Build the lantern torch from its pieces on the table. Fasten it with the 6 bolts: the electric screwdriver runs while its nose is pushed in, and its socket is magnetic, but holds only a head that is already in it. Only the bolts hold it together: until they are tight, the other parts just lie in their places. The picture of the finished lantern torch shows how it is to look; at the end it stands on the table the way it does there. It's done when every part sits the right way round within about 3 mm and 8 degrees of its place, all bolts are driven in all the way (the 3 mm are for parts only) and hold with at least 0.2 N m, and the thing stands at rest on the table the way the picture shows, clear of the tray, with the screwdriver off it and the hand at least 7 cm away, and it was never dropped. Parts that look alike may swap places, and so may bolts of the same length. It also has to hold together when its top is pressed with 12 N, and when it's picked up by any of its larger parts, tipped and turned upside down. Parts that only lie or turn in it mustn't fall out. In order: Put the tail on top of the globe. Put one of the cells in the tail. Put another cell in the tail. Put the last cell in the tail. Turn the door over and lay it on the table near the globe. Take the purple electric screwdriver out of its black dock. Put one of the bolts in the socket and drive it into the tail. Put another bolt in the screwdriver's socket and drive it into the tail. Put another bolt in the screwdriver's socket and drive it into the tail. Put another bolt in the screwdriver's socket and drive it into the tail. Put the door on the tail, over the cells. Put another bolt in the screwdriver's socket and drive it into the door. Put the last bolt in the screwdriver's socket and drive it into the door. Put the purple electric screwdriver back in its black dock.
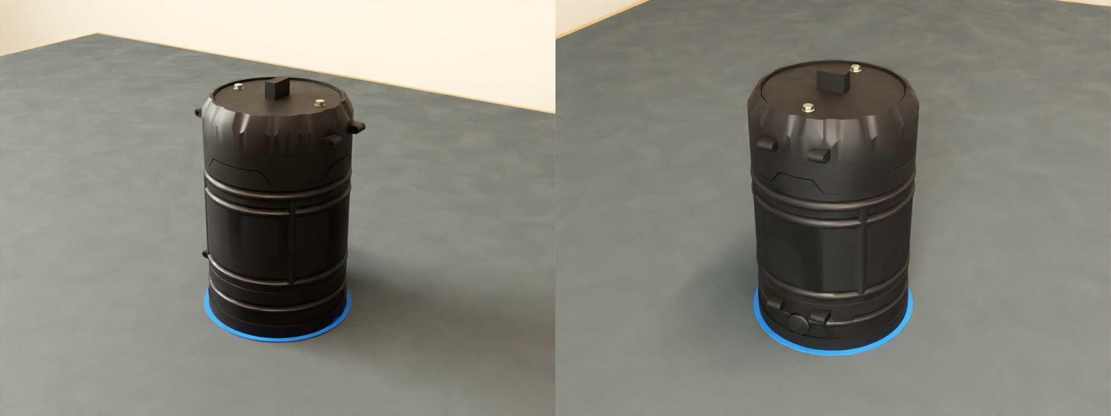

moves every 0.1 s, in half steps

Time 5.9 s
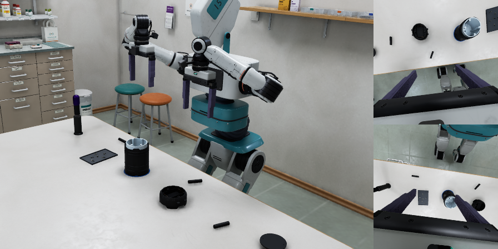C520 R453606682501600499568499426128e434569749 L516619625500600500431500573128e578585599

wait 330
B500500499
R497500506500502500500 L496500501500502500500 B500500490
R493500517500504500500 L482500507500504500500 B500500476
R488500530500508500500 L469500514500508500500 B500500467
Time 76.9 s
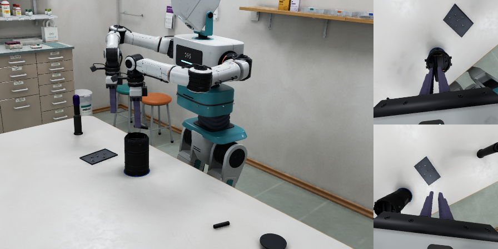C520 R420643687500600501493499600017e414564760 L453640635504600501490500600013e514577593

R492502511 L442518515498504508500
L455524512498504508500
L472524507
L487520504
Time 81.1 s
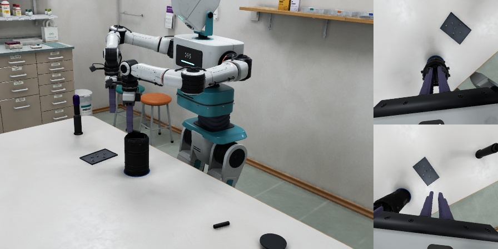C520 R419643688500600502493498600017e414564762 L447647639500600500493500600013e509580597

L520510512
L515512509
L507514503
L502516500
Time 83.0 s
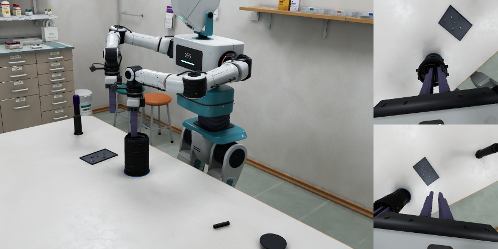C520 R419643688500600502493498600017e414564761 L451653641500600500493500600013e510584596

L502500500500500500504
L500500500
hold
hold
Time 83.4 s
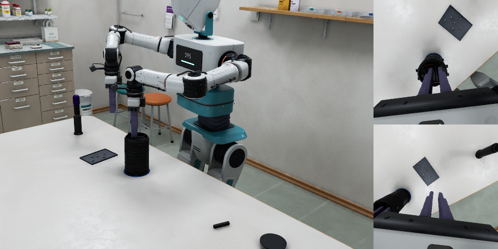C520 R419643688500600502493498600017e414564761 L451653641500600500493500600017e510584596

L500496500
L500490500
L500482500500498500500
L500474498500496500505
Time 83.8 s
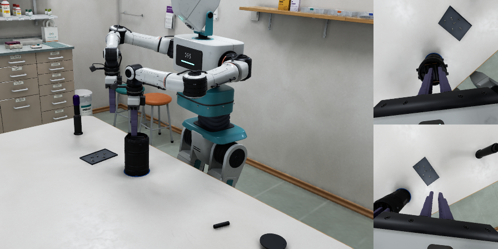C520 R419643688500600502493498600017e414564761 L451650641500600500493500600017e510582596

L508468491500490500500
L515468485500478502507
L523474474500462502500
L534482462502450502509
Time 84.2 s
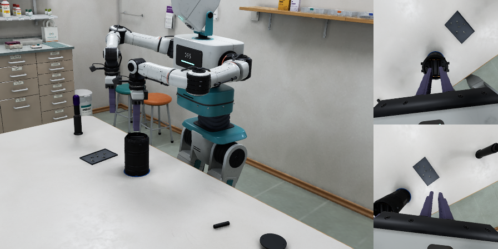C520 R419643688500600502493498600017e414564762 L454644637499600500475500597024e514579593

L547494448501438504500
L557504436499428504500e577496458
L564512431501424504500
L565514429501426504504
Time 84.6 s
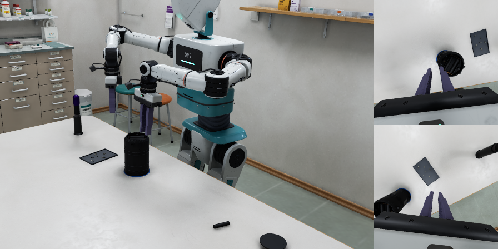C520 R419643688500600502493498600017e414564762 L466644624495600499430497571026e531579583

L567518427501430504500
L565518425503432505500
L565520425503432505500
L569522426503434505503
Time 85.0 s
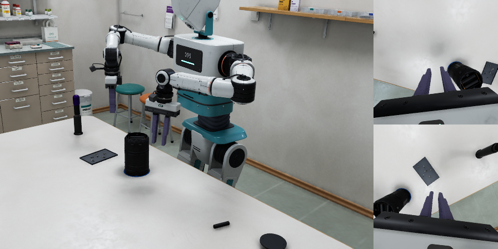C520 R419643688500600502493498600017e414564762 L481648608491600497403492524030e554581579

L569522426503436505500
L567524425503438505500
L565526427503438505500
L565526429505436505500
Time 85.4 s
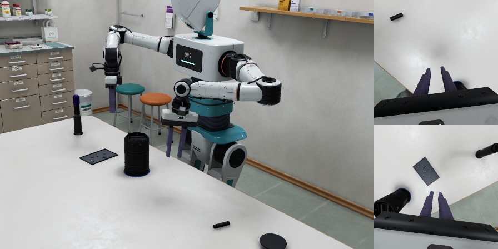C520 R419643688500600502493498600017e414564762 L495654591489599496404488475033e576582580

L567528427505436505500
L567528427505438507504
L567530429505438507500
L567530429505438507500
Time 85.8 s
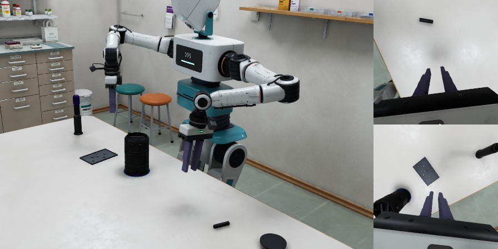C520 R419643688500600502493498600017e414564762 L510660575486599494428486432033e593581586

L565532429507436507500
L563536429509436508497
L560540430509436508500
L558540432507434507500
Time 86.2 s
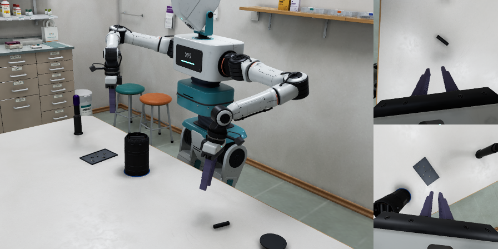C520 R419643688500600502493498600017e414564762 L524668559483598493471488405037e601579591

L558544434507432507507
L555550439508432510500
L545548448508440510500
L537542458507450507500
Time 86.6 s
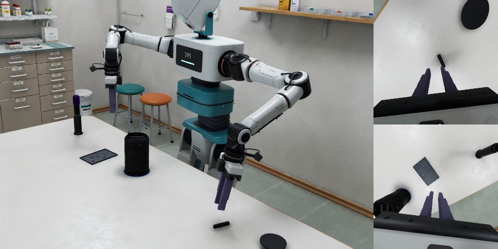C520 R419643688500600502493498600017e414564762 L535679545480598491521495402034e602579591

L526534470505462505500
L518524483504472503500
L510514492502484502500
hold
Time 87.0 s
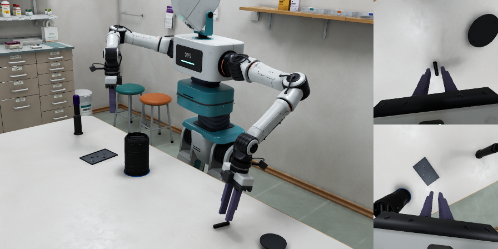C520 R419643688500600502493498600017e414564762 L540684540479597490543500410034e601580591

L500500500
hold
hold
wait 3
L500504500
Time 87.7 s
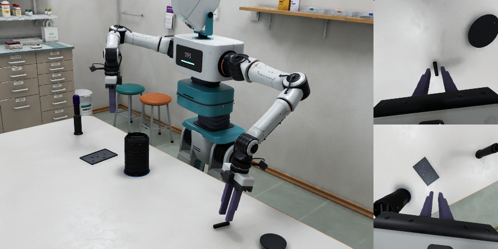C520 R419643688500600502493498600017e414564761 L540684540479597490543500410034e601580591

L500508500
L500514502
L498522502
L498524500
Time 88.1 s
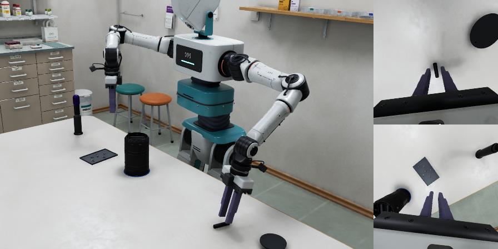C520 R419643688500600502493498600017e414564761 L539687540479597490543500410034e599581590

L498522500
L500516500
L500510502
L500504500
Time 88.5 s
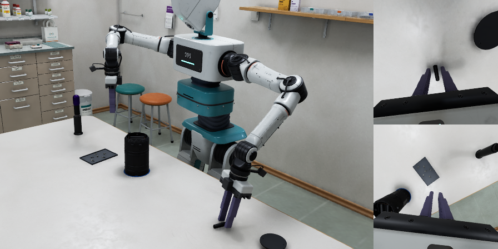C520 R419643688500600502493498600017e414564761 L539691540479597490543500410034e598582589

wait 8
L500500500500500500466
hold
hold
hold
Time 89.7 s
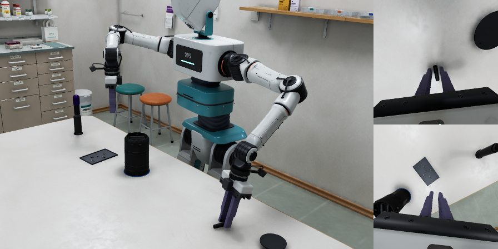C520 R419643688500600502493498600017e414564761 L539691540479597490543500410015e598582589

hold
hold
L500498500
L500492500
L495484503498504500500
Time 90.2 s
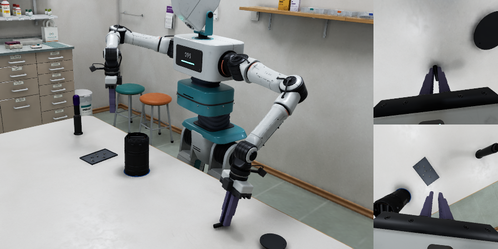C520 R419643688500600502493498600017e414564761 L539691540479597490543500410013e598582589

L490476508498512498500
L485468515497524495500
L475460526495536495500
L465456536493548493500
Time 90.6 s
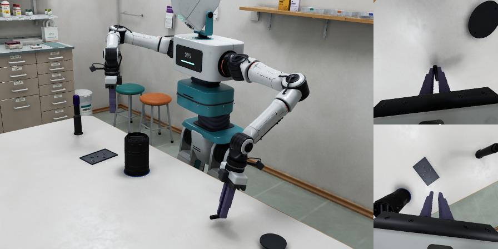C520 R419643688500600502493498600017e414564761 L536683544480598490526496404013e600580590

L454456546492560490500
L445456554491566492500
L439458562491566492500
L439462564492564490500
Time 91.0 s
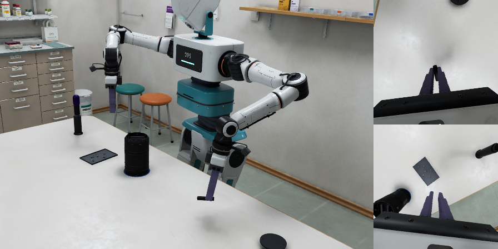C520 R419643688500600502493498600017e414564761 L524674556483598492477488403013e600580590

L437462563494562491500
L437462563493560493500
L436462565493560493500
L436464565495560493500
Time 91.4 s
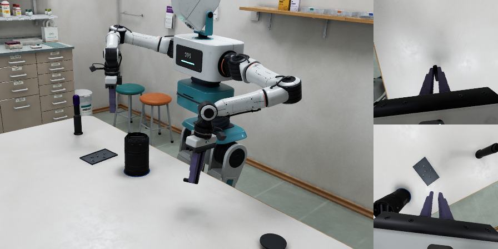C520 R419643688500600502493498600017e414564761 L510665571486599493435485426013e592582586

L435466565495558493500e443508477
L435466565495558493500
L435468565497558493500
L434470567497558493500
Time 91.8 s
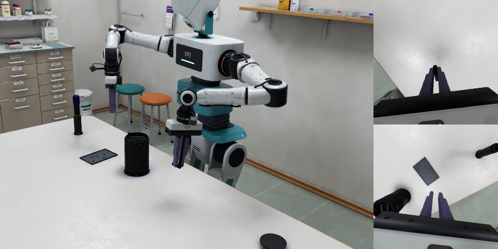C520 R419643688500600502493498600017e414564761 L496657586489599495408488463013e578585581

L435470565497558495500e418502484
L435470565497558495500
L434468567497558495500
L434470567497560495500
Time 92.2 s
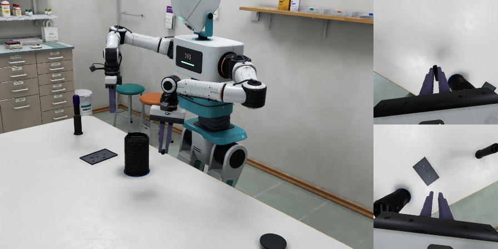C520 R419643688500600502493498600017e414565762 L482650601491600496401491508013e558585579

L434476567497562495500
L432478566499562496500
L432480568499562496500
L432482568499566496500
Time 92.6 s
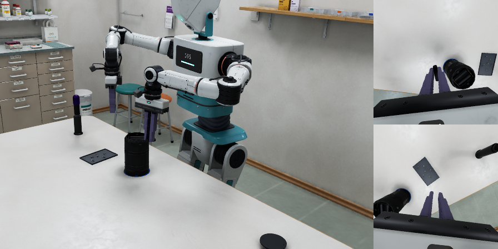C520 R419643688500600502493498600017e414565762 L467645615494600498416496554013e537584582

L434486569499568496500
L435492565499570496500
L438498559501572496500
L447506555500566498500
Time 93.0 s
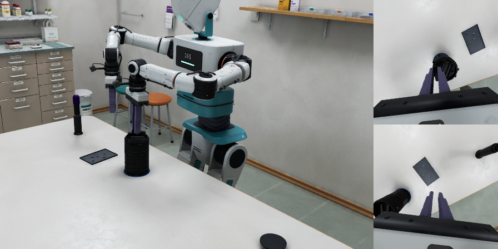C520 R419643688500600502493498600017e414565762 L453643630498600500456500590013e517582591

L457510545500556500500
L470510531500544500500
L482510519502530498500
L490506510500518500500
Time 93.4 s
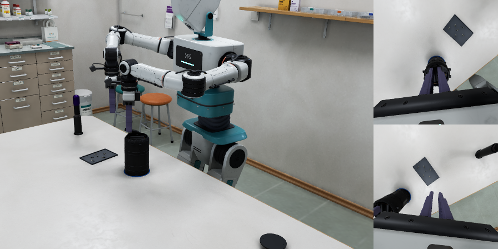C520 R419643688500600502493498600017e414565762 L445646637500600500490500599013e509583597

L495502503
hold
hold
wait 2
L500500500500500498500
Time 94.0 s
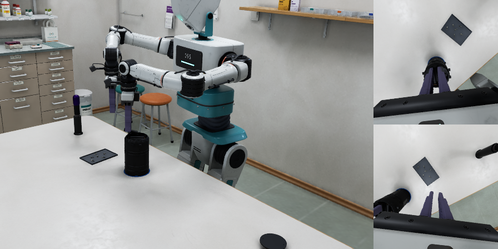C520 R419643688500600502493498600017e414565762 L445646637499600500493500600013e508583598

hold
hold
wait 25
L502500500
L506502499
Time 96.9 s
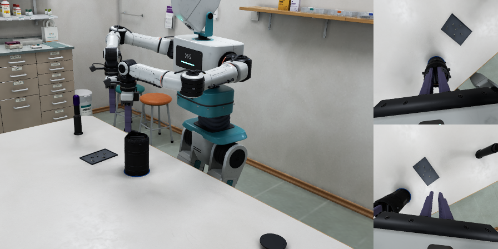C520 R419643688500600502493498600017e414565762 L445646637500600500493500600013e508583598

L512504500
L520506502
L524508503
L522512502
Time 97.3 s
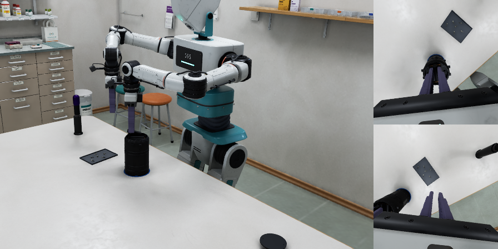C520 R419643688500600502493498600017e414565762 L449647638500600500493500600013e510584596

L514514501
L506516499
L502516498
L500514498
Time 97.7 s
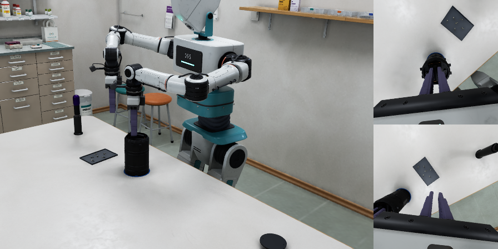C520 R419643688500600502493498600017e414565762 L451651638500600500493500600013e512586595

L500512500
L502508500
L502506500
hold
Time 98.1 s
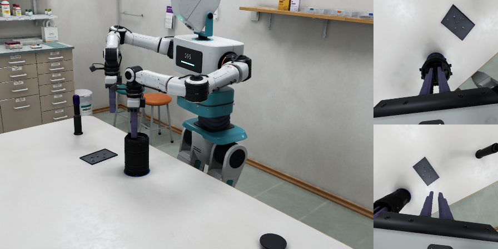C520 R419643688500600502493498600017e414565762 L451653637500600500493500600013e512587595

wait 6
L502500500500500500514
L502500500500500500504
hold
hold
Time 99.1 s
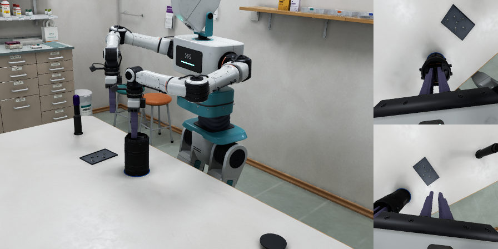C520 R419643688500600502493498600017e414565762 L451653638500600500493500600017e512587594

hold
hold
hold
L496496499
L494492499
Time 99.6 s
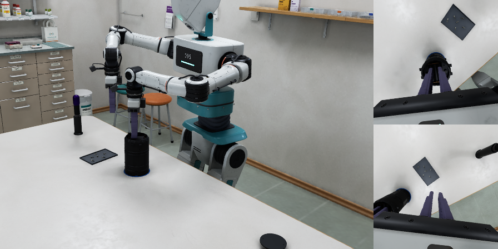C520 R419643688500600502493498600017e414565762 L451652637500600500493500600017e512587595

L494488501
L494488501
hold
hold
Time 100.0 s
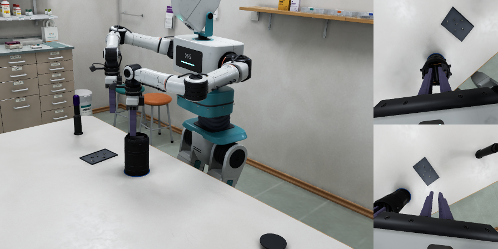C520 R419643688500600502493498600017e414565762 L450650637500600500493500600017e511585595

L500500500500500500483
hold
hold
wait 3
L500502500
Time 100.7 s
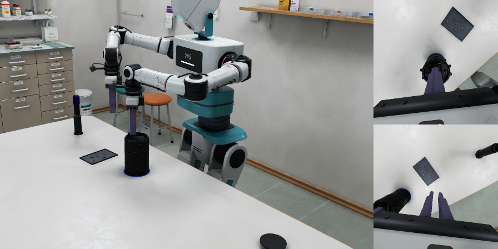C520 R419643688500600502493498600017e414565762 L450650637500600500493500600000e511585595

L500506498
L500510498
L500510500
L500510500
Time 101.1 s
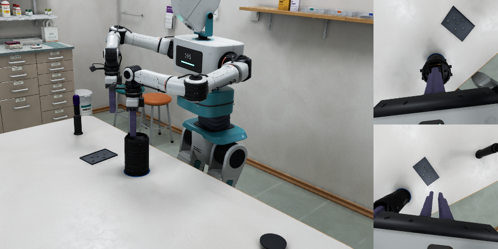C520 R419643688500600502493498600017e414565762 L450652637500600500493500600000e511586595

L500508500
L500506498
hold
hold
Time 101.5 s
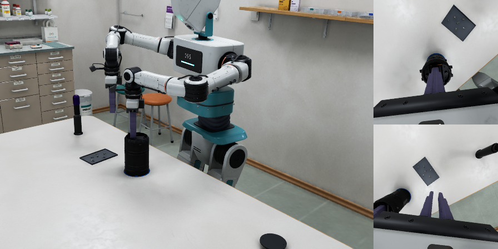C520 R419643688500600502493498600017e414565762 L450653637500600500493500600000e511587595

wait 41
L500498500
L500492502
L500484500500500500514
L502476498500500500509
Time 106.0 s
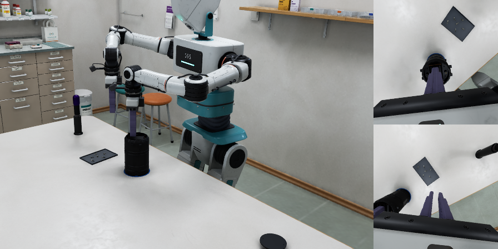C520 R419643688500600502493498600017e414565762 L450651637500600500493500600001e511586595

L508470491500496500528
L518466483500490500500
L528470473500484500526
L540478461500480500500
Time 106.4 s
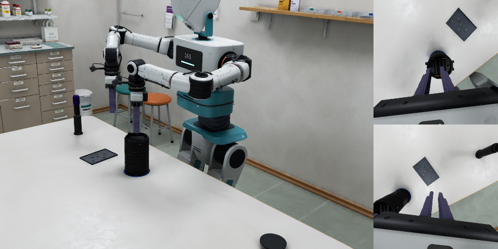C520 R419643688500600502493498600017e414565762 L455644632500600500484500599039e515583592

L555486449500476500522
L567494440500472500500
L572502432500472498510
L574506431500474498500
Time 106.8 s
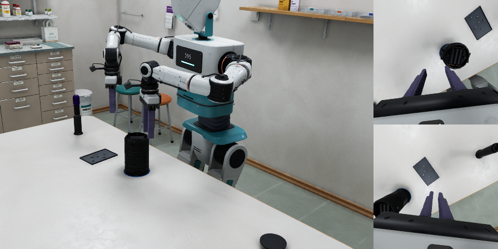C520 R419643688500600502493498600017e414565762 L470643619499600500463500593061e532583583

L574508431500474498508
L574510431500476498500
L574512431500476498509
L574512431500476500500
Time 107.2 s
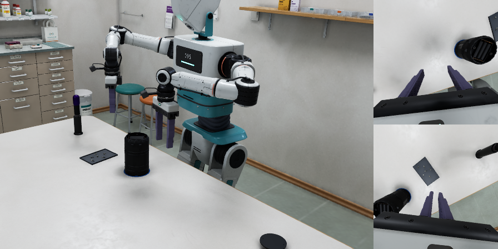C520 R419643688500600502493498600017e414565762 L487645603499600500446499584078e554583579

L574514431500476500508
L574516431500478498500
L573516431500478498509
L573514429498478498500
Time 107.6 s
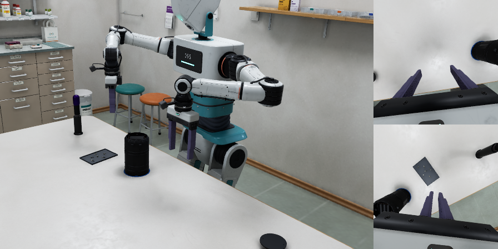C520 R419643688500600502493498600017e414565762 L503649588500600501432499573095e575583580

L573514429498478500508
L573518431500478500500
L572518432500478498504
L570518432498476498500
